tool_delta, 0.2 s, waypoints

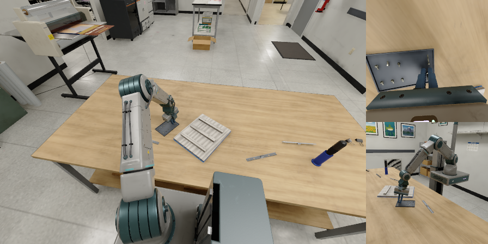R -71 763 717, 13 98 16, 63 -20 75, 6. Base. Head -80 47. Camera 781, 0 73 68, 100 0 0

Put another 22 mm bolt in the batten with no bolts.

R500500500500500499500 B500500500
